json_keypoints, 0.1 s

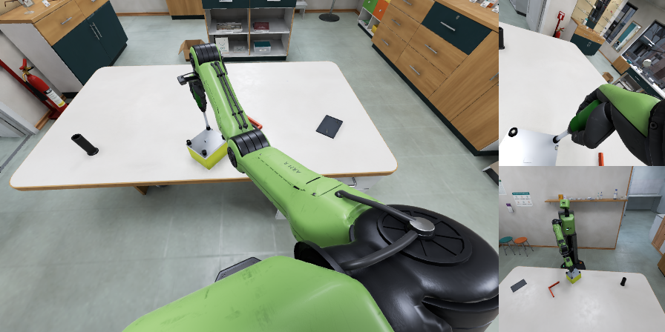R 737 -80 996, 0 -1 -100, 98 19 -1, 28, tips 16 24 124, 24 67 126, 6 67 125, -10 43 56. Base. Head -22 56. Camera 115 -27 1435, 52 -21 -83, -38 -93 0
{"arm": {"points": [737.6, -77.9, 1116.4, 713.9, -84.2, 996.5, 760.9, -75.0, 996.3], "thumb": [15.5, 23.9, 124.1], "index": [24.0, 67.1, 125.6], "middle": [6.1, 66.5, 125.1], "ring": [-9.9, 42.8, 55.6]}, "base": [0.0, 0.0, 0.000], "head": [-0.385, 0.977]}

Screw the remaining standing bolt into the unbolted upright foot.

{"arm": {"points": [738.8, -77.9, 1115.9, 721.9, -82.6, 996.1, 754.2, -76.3, 995.8], "thumb": [18.6, 56.0, 113.1], "index": [21.3, 49.3, 119.6], "middle": [6.1, 51.7, 119.2], "ring": [-9.9, 42.5, 55.8]}, "head": [-0.385, 0.975]}
